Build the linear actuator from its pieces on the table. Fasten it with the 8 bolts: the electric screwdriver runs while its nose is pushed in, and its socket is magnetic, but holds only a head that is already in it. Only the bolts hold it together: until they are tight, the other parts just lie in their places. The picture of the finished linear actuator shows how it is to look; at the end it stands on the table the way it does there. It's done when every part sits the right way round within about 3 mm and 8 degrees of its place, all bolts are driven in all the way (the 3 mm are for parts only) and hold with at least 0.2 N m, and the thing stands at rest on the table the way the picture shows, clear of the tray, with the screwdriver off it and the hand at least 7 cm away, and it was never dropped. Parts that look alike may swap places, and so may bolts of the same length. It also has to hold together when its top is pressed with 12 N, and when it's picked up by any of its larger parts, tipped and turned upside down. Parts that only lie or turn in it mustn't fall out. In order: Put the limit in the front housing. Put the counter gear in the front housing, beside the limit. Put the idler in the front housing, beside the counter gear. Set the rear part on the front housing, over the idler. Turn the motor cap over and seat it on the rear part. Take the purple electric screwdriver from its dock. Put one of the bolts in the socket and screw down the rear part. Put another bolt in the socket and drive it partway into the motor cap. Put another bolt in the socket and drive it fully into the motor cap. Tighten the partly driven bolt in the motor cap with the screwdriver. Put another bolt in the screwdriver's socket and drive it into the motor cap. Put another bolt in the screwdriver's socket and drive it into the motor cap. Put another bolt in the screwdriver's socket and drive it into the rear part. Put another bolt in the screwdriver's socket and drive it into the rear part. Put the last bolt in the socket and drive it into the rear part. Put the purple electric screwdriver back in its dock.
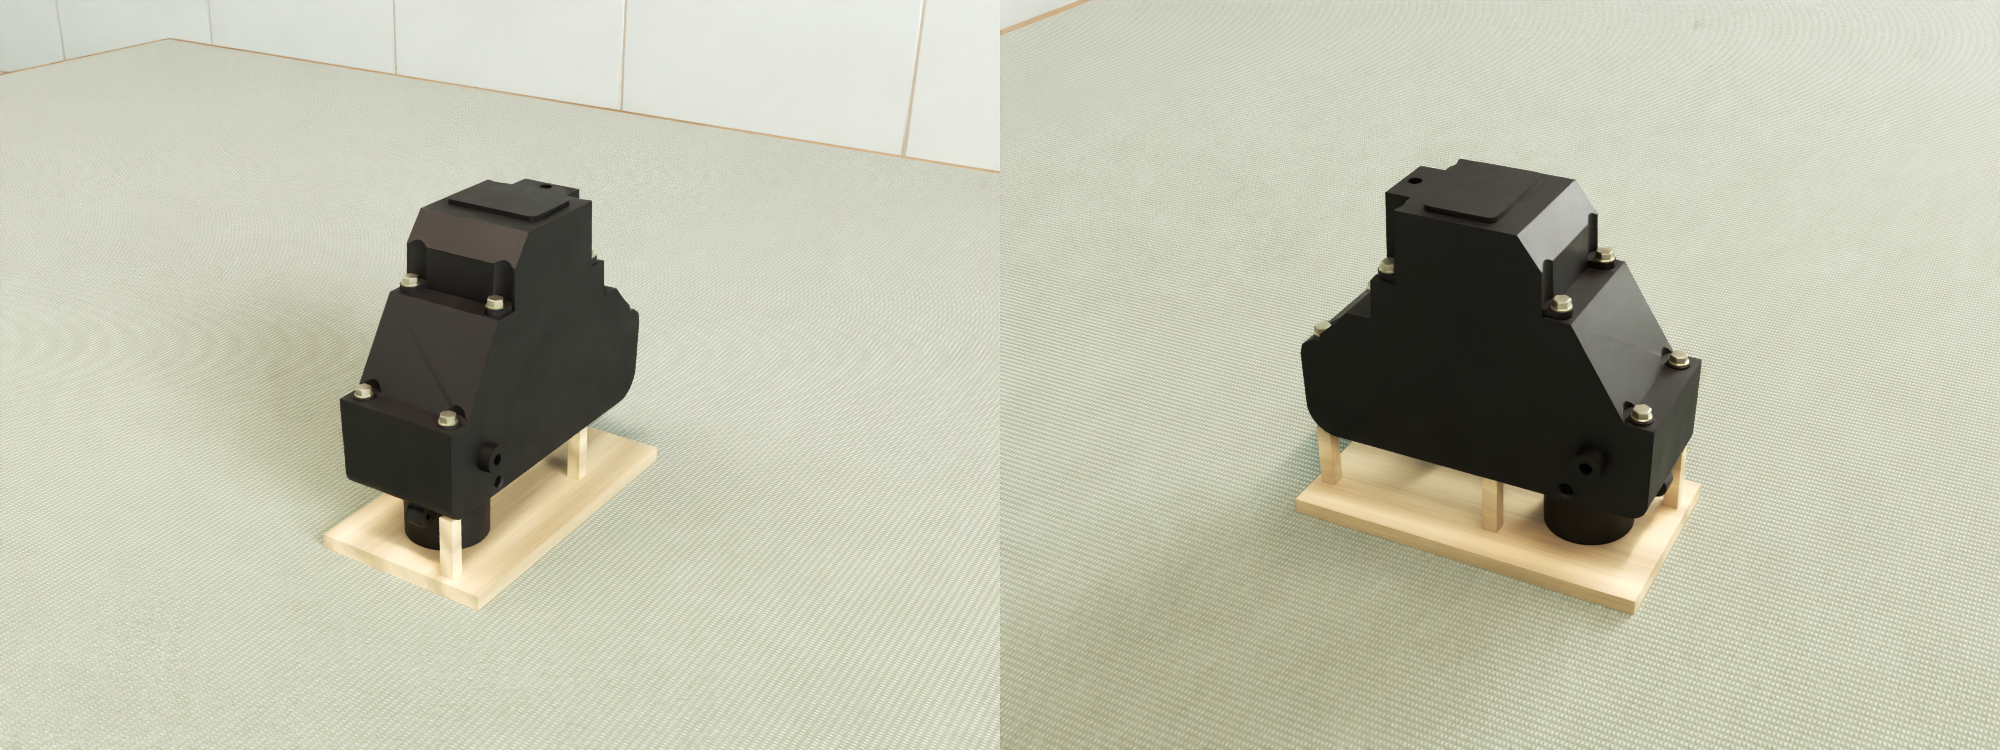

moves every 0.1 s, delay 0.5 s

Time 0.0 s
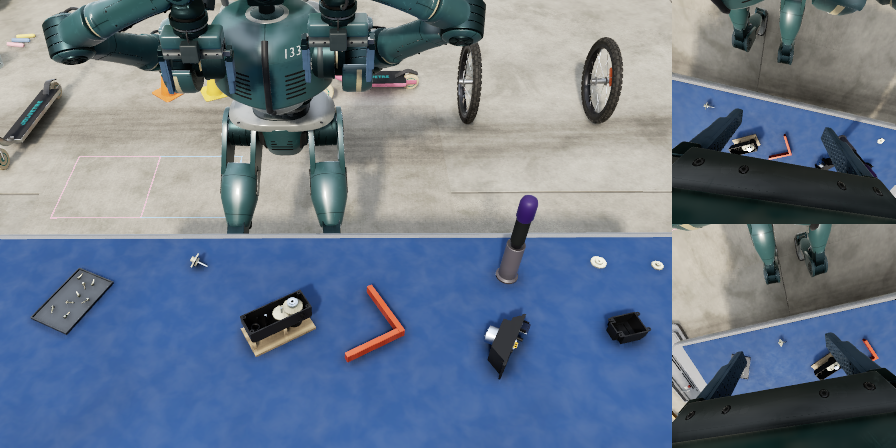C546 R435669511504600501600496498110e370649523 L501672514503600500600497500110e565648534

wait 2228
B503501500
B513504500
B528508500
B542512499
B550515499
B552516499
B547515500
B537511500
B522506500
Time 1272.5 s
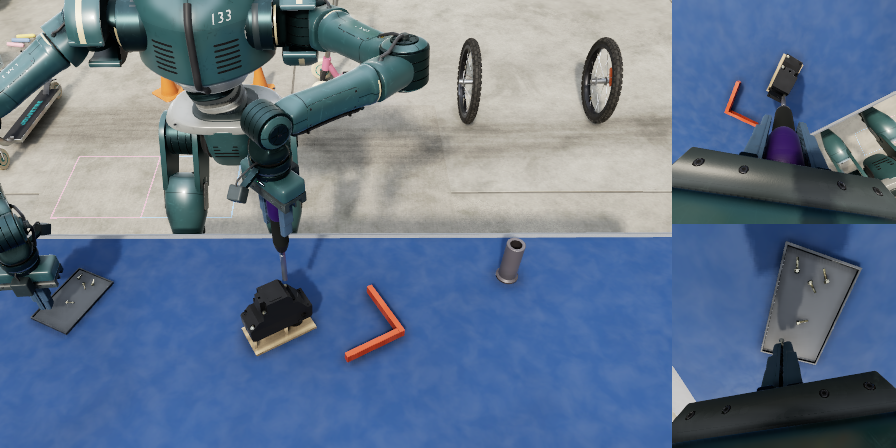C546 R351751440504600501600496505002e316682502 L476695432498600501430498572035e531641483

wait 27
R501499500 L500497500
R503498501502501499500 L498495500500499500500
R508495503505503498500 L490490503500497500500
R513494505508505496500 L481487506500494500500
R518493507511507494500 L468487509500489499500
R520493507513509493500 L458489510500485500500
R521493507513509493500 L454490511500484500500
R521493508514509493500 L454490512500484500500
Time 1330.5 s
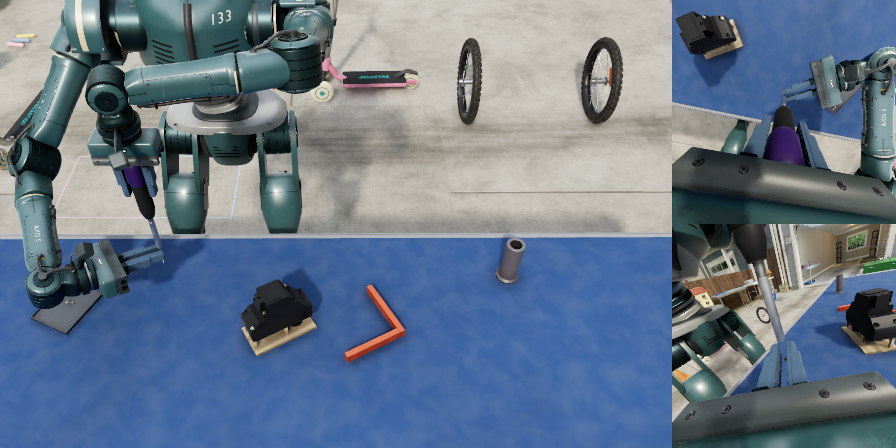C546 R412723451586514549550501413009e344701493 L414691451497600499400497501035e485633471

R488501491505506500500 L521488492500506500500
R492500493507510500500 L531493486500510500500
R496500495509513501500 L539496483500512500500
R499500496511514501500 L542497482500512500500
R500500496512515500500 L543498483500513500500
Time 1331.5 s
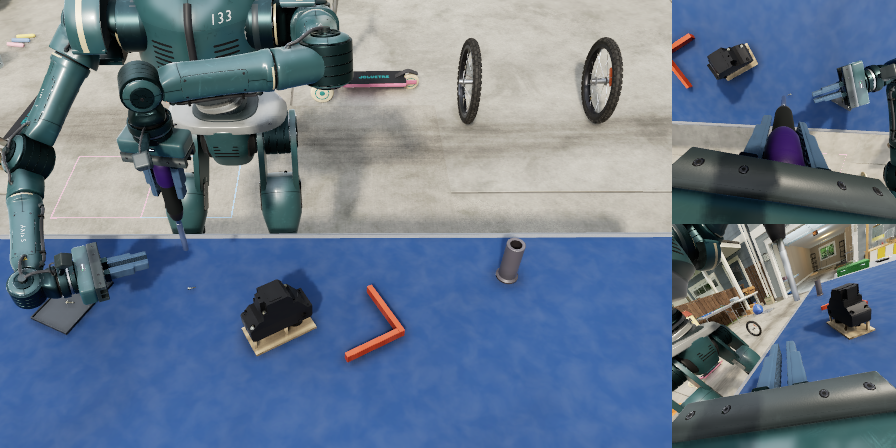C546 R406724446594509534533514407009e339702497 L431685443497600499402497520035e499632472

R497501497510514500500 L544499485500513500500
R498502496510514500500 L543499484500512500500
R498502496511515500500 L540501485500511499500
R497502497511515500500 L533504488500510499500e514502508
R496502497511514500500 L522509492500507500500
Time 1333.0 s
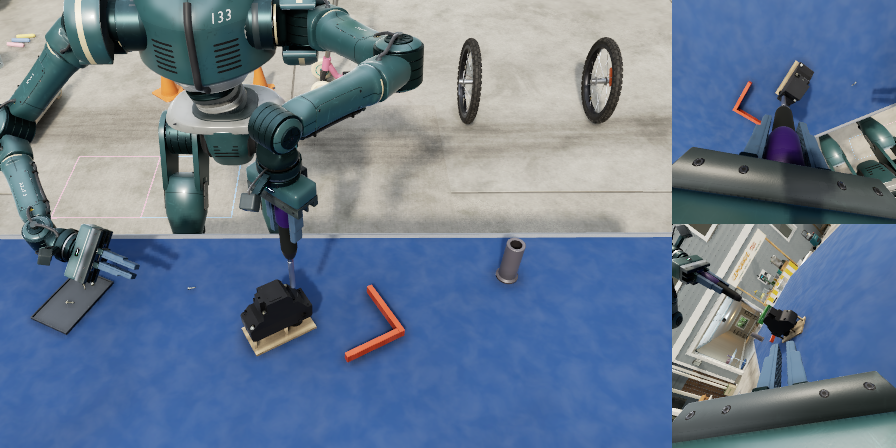C546 R399728439590515459461569439009e317704527 L480690423498600501424498565035e528640481

R486505500513513502500
R486506500512512502500
R486507499512512502500
R485507499512513502500
R484507500512513503500
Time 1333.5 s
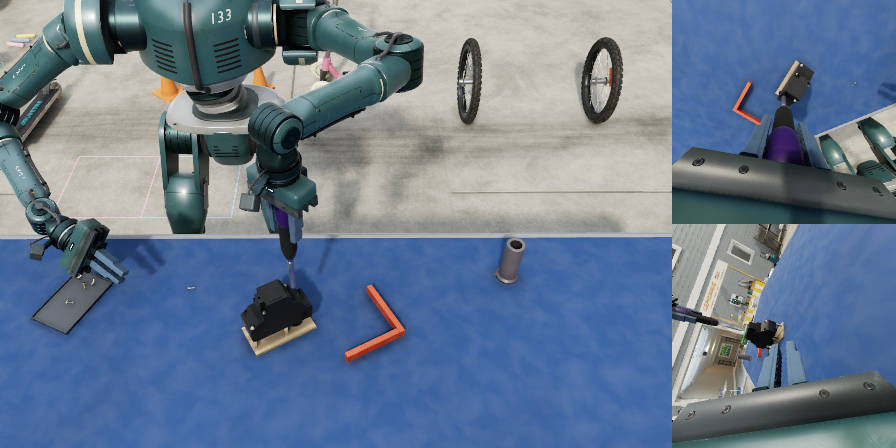C546 R391732438577530443446578468009e310695530 L480690423498600501424498565035e528640481

R484508501513513503500
R485507501513513503500
R487507502513513503500
R487507502513513503500
R487507502512513503500
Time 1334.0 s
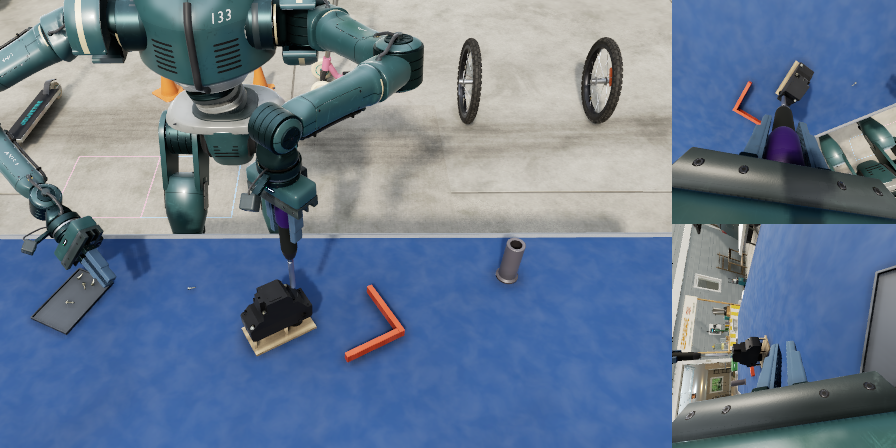C546 R384736438562545436440580497009e304678522 L480690423498600501424498565035e528640481

R487507502512513502500
R488506503513512502500
R489505502513512502500e504490490
R491504501513512502500e505495491 Le500499501
R494504501514512502500e506497490
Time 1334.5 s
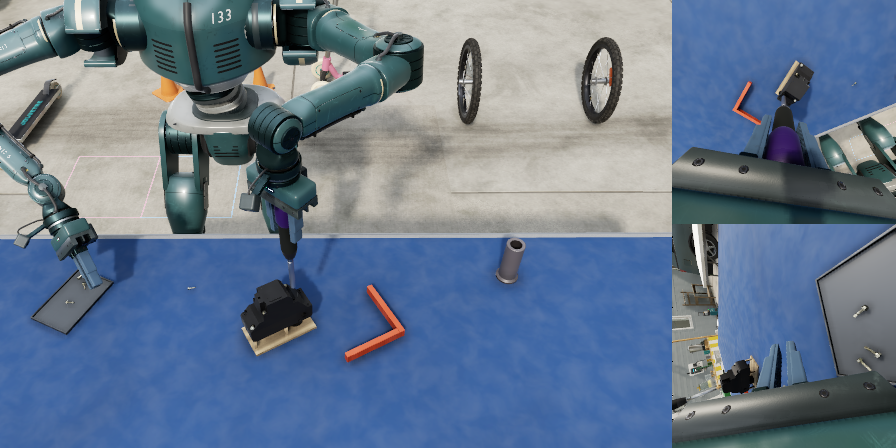C546 R375740439541565436440572535009e304664513 L480690423498600501424498565035e528640481

R496503501513512502500
R497504502513512502500
R497504500514513502500e510496485
R497504500514513502500
R497503501513512502500
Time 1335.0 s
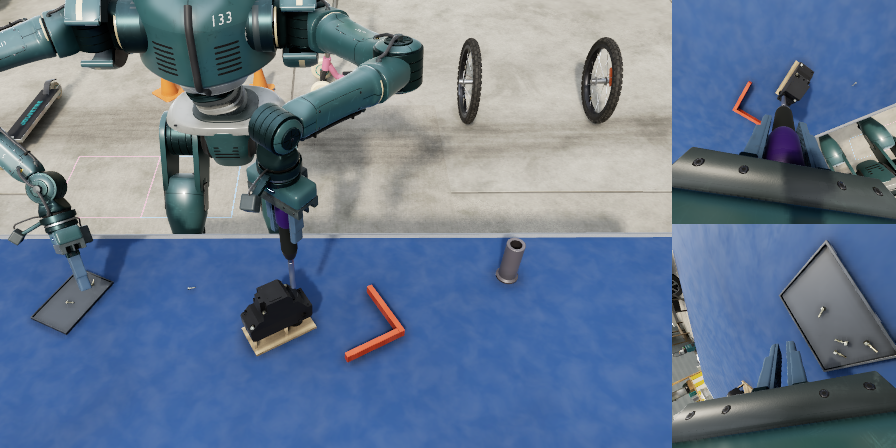C546 R368744440526579444448560561009e305659508 L480691423498600501424498565035e528640481

R497502501513512502500
R497503501514512502500
R497503501514512501500
R498503501513512501500
R498503502513512502500
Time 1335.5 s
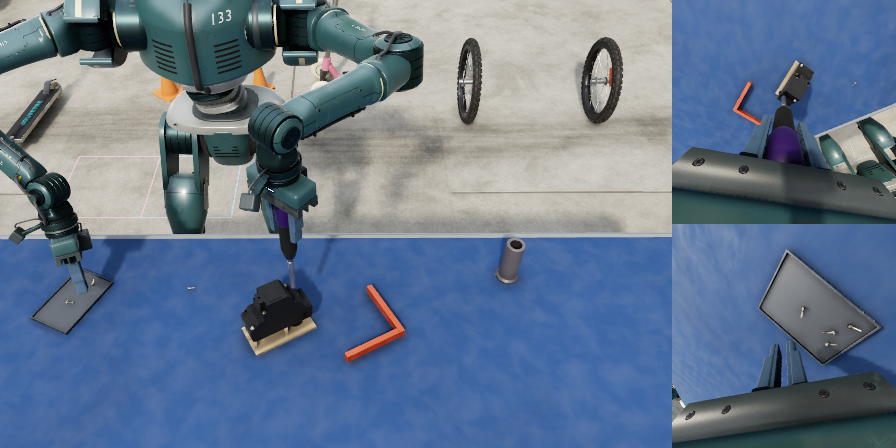C546 R366746441511593465466537586009e310657500 L480690423498600501424498565035e528639481

R498502502512511502500
R498501501510509501500
R499501501506505501500
R500501500503502501500
R500500500501501500500
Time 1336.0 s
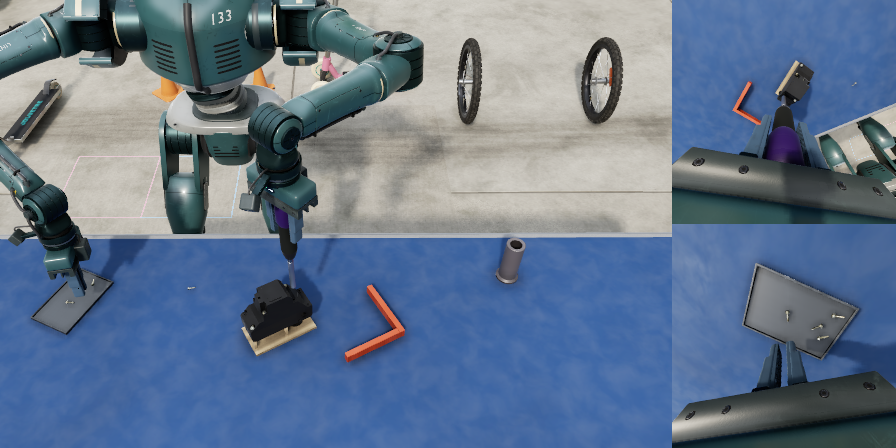C546 R364748442502599488486512598009e316655493 L480690423498600501424498565035e528639481

hold
hold
hold
hold
hold
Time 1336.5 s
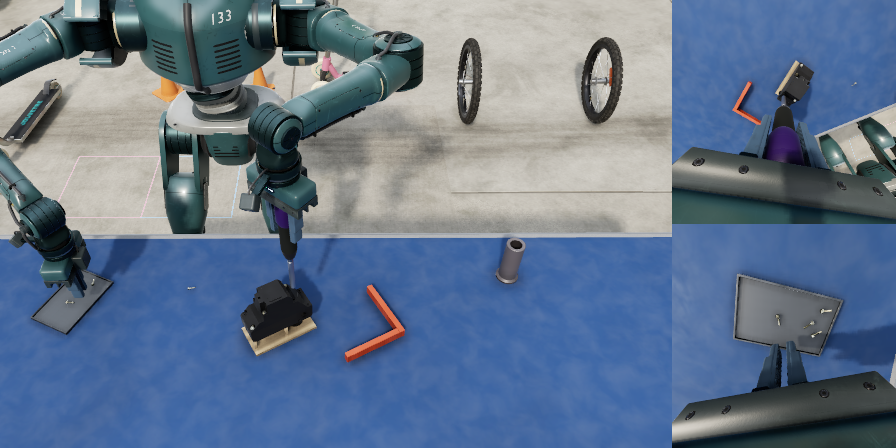C546 R363749444499600503499497600009e321656489 L480690423498600501424498565035e528639482

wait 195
L500495501
L499490501
L499486500
L499486499
L499489499
hold
hold
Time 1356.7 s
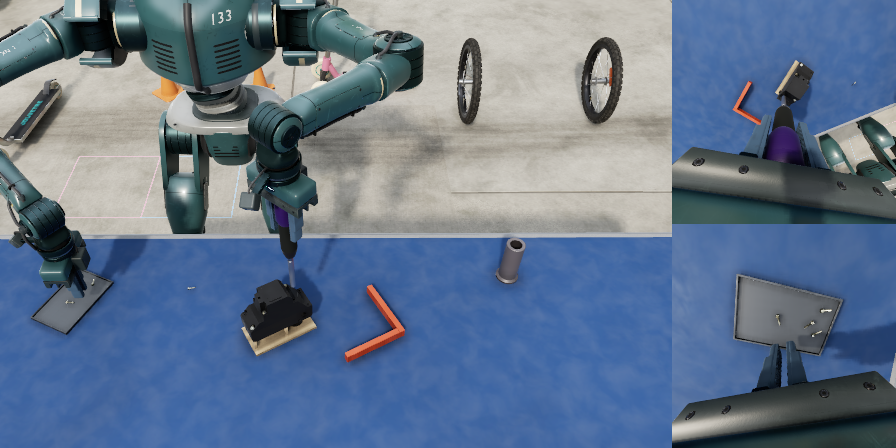C546 R363749444500600504500496600009e320656489 L480690424498600501424498565035e528639482

hold
hold
hold
hold
hold
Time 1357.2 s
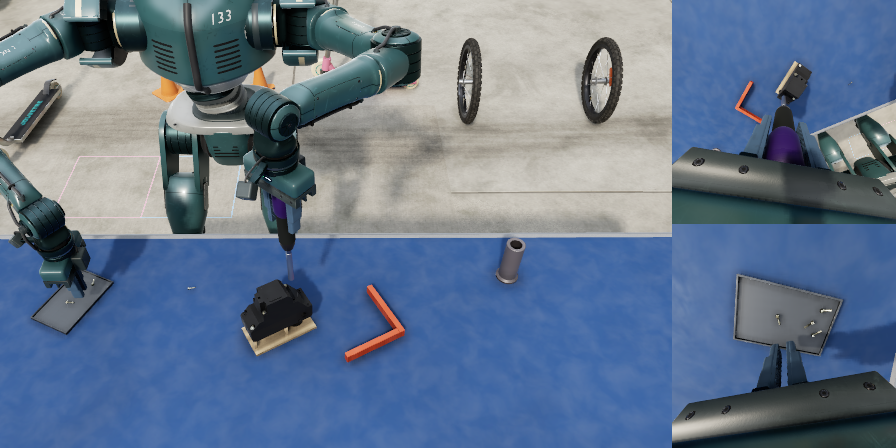C546 R363749444500600504500496600009e320656489 L480685423498600501424498565035e527637481

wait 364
R501500500
R503501500
R511501503500498500500e507497494
R522500506500495500500
R532499507500493500500
R538499509500492500500
R540499508500492500500
R540500508500492500500e525501484
R540500508500491500500
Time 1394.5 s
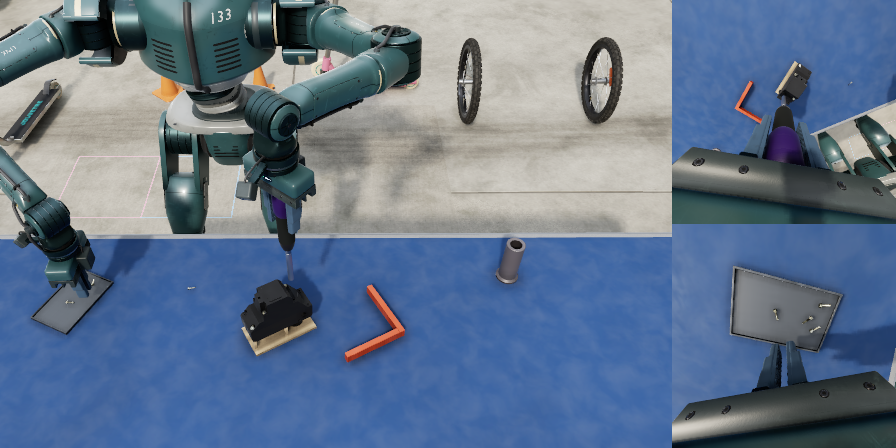C546 R365749444500600504499496600009e322656488 L480685423498600501424498565035e527636481

R541499509500491500500
R543500510500492500500
R544501510500492500500e533503486
R543501509500491500500
R542500509500491500500
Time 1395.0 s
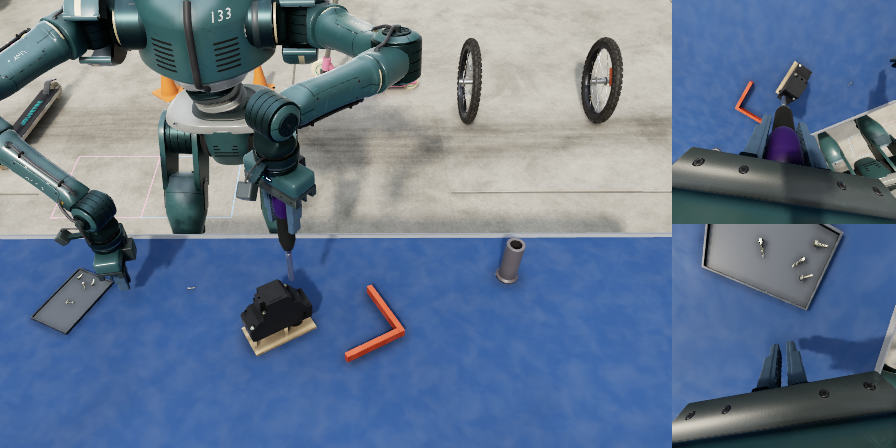C546 R388749448499600503483496598009e333657480 L480685423498600501424498565035e527636481

R540499508500492499500
R534500508500493500500
R525499505500495500500e522500497
R514499503
R505500502500499499500 L500499501
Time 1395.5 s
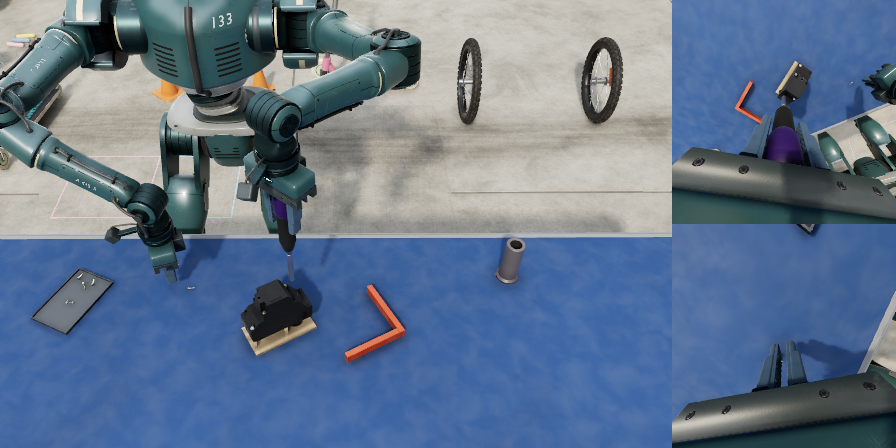C546 R411749452498600503467496594009e350659473 L480685423498600501424498565035e527638481

R501501501
hold
hold
hold
hold
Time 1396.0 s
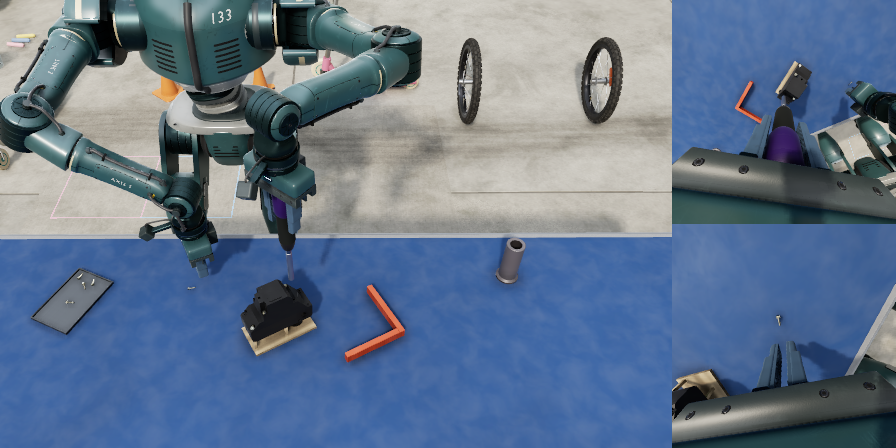C546 R425748454497600503458496591009e363660470 L480685423498600501424498565035e527637481

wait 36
R498503498500501500500
R495506496500502500500
R491511495500502500500
R489514495500503500500
R490513496
R492511496500502500500
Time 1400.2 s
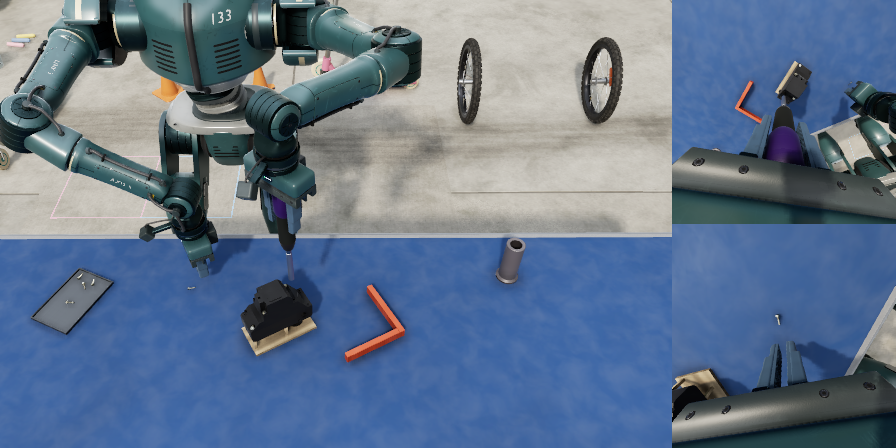C546 R425749455498600503458496591009e363661470 L480685423498600501424498565035e527637481

R496508498
R499505499
hold
hold
hold
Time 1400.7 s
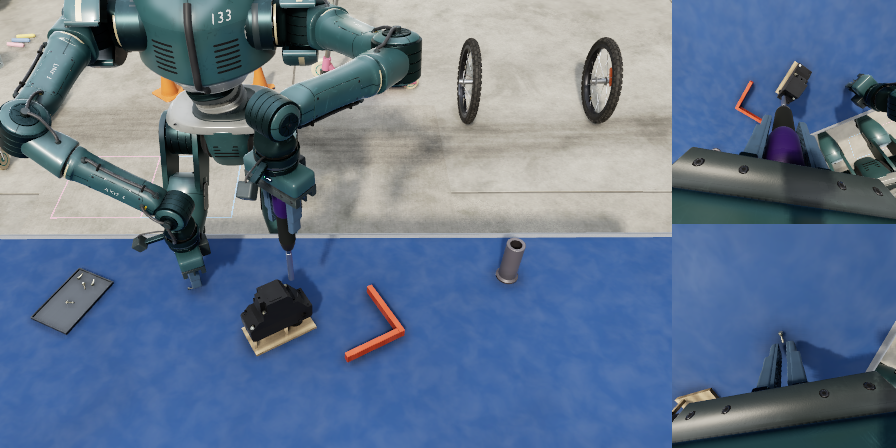C546 R421755452498600504462496592009e361664471 L480685423498600501424498565035e527637481

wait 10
R500501501
hold
R500502501
R500502500
R500502500
R500502500
